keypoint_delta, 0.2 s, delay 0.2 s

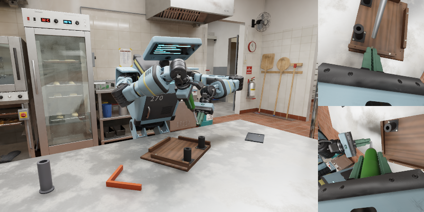R 150 168 951, 34 77 54, -34 64 -69, 33. L 216 301 1063, -36 76 -55, -84 -1 54, 2. Base. Camera 421, 0 19 98, 100 1 0

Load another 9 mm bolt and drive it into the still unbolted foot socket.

R500499500497506494503494507 L499500496495500503502500498 B500500500
